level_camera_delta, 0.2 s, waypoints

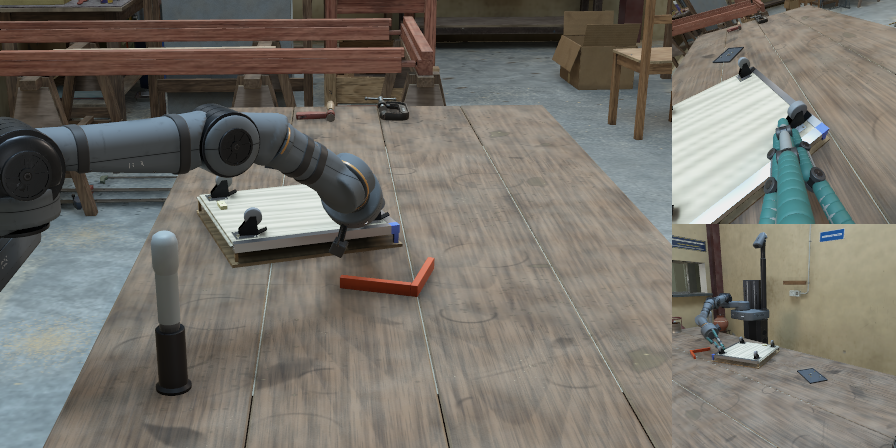R 40 581 1739, 10 45 89, 89 -44 12, 13. Base. Camera 649, 0 33 94, 100 1 0

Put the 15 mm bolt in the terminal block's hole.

R500487496499500501500 B500500500
